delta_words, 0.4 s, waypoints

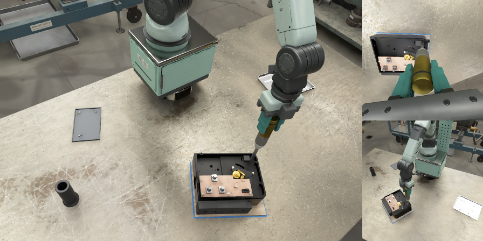R 288 588 438, 2 100 -8, 97 0 26, 33. Camera 829, 6 80 60, 100 -8 0

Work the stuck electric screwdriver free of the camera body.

R left 1 down 4 tipaway 0 close 33
